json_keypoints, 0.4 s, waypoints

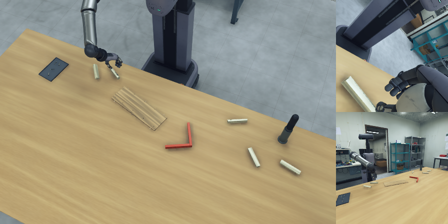R 493 -81 68, 8 9 -99, -87 50 -2, 22, tips 13 24 104, 18 57 105, 3 59 105, -10 62 102. Base. Camera 1472 723 1552, -48 -23 -85, -43 91 -1
{"arm": {"points": [483.9, -92.3, 187.4, 511.1, -91.6, 68.7, 474.9, -70.9, 67.8], "thumb": [13.4, 23.8, 103.7], "index": [17.5, 56.9, 104.9], "middle": [3.4, 59.2, 105.1], "ring": [-10.3, 61.6, 102.1]}, "base": [0.0, 0.0, 0.000]}

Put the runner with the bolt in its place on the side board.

{"arm": {"points": [490.9, -84.1, 175.8, 515.4, -92.3, 55.9, 467.6, -74.9, 55.7], "thumb": [13.1, 17.8, 104.9], "index": [17.4, 61.0, 105.4], "middle": [3.4, 61.3, 105.5], "ring": [-10.3, 62.0, 102.2]}, "base": [0.0, 0.2, 0.000]}
